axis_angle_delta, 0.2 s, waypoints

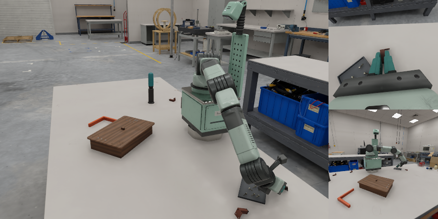R -21 528 24, -76 -19 -62, -24 97 0, 12. Camera 673 1123 659, -33 -87 -37, -94 35 1

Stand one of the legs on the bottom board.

position: 0.9 -0.5 1.2; rotation: 0.44 -0.21 -0.87 0.1; gripper: 0.0
